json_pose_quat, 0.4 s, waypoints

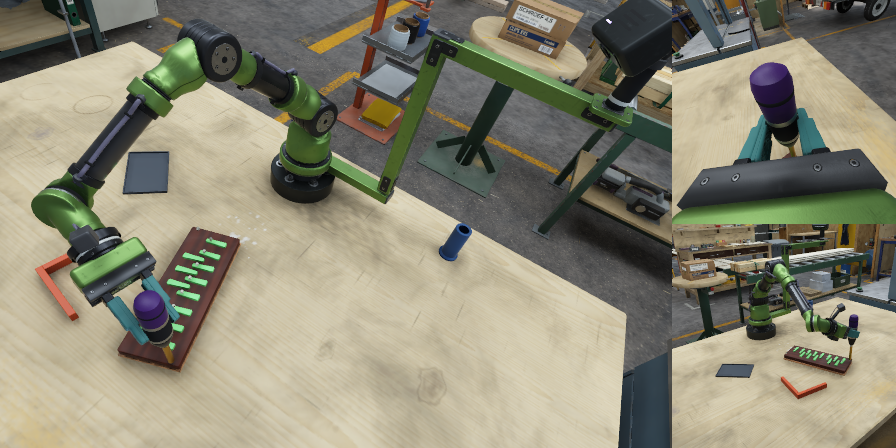R 536 107 919, 14 91 -40, 99 -15 0, 37. Camera 654 378 1460, -62 -24 -74, -53 83 18
{"arm": {"position": [0.536, 0.107, 0.919], "rotation": [0.357, -0.635, -0.546, -0.414], "gripper": 0.037}}

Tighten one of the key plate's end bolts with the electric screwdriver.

{"arm": {"position": [0.536, 0.107, 0.914], "rotation": [0.354, -0.636, -0.547, -0.414], "gripper": 0.000}}
